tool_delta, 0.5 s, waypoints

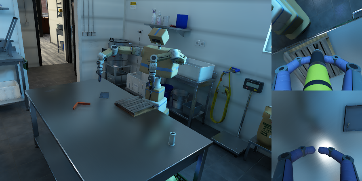R -365 802 2219, 1 100 -1, -1 -1 -100, 6, tips 0 -11 130, 0 11 130. L 198 708 1834, 1 100 0, 31 0 -95, 25, tips 0 22 130, 0 -20 131. Base. Camera 894, 3 37 93, 100 -7 0

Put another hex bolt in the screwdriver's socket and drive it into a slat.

R500500500500500500501t500500500i500500501 L500500506500500500485t500480488i500531478
